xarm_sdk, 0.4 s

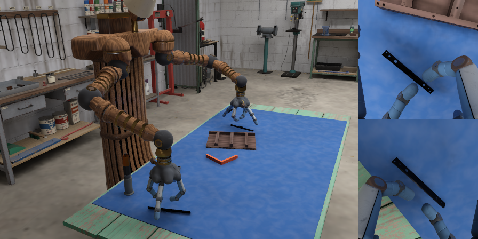R 656 -666 66, 0 0 -100, 96 30 0, 27, tips 0 -23 162, 146 0 157, 0 23 163, -146 0 157. L 583 412 70, 0 0 -100, -24 -97 0, 18, tips 0 24 159, 137 0 164, 0 -14 157, -136 0 166. Base. Camera 1346 -1688 866, -48 81 -33, 86 50 -3
right.set_servo_cartesian([655.6, -665.9, 65.5, 179.9, 0.0, 107.2])
right.set_gripper_position(119)
right.move_thumb(0.0, -23.5, 162.4)
right.move_index(145.7, 0.0, 157.5)
right.move_middle(0.3, 23.4, 162.8)
right.move_ring(-145.9, 0.1, 157.3)
left.set_servo_cartesian([583.4, 411.5, 70.3, 179.8, 0.1, -13.8])
left.set_gripper_position(79)
left.move_thumb(0.0, 23.8, 158.8)
left.move_index(137.2, 0.0, 164.4)
left.move_middle(-0.1, -14.0, 156.7)
left.move_ring(-136.3, -0.3, 165.6)
base.move(0.0, 0.0, 0.0)

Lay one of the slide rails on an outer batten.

right.set_servo_cartesian([655.6, -665.8, 65.6, 179.9, 0.0, 107.2])
right.move_thumb(0.0, -23.6, 162.5)
right.move_index(145.2, 0.0, 158.3)
right.move_middle(0.3, 23.0, 162.8)
right.move_ring(-145.2, 0.2, 158.1)
left.set_servo_cartesian([583.5, 411.5, 70.3, 179.8, 0.1, -13.8])
left.set_gripper_position(122)
left.move_thumb(0.0, 23.8, 163.0)
left.move_index(145.7, 0.0, 158.4)
left.move_middle(-0.1, -23.9, 162.8)
left.move_ring(-143.4, -0.3, 159.1)
base.move(-0.1, -0.1, 0.0)
